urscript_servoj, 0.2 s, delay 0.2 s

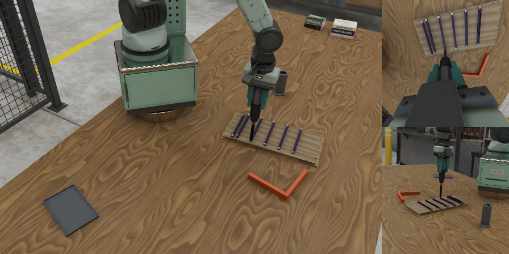R joints -21 36 31 122 -33 31 -65, 274 264 173, -2 1 -100, 62 78 0, 30. Camera 1068 -148 809, -74 19 -65, 24 97 1
servoj([-0.3714, 0.6279, 0.5390, 2.1228, -0.5768, 0.5363, -1.1378])
rq_move(174)

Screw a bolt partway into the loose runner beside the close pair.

servoj([-0.3814, 0.6366, 0.5270, 2.1230, -0.5871, 0.5297, -1.1277])
rq_move(255)
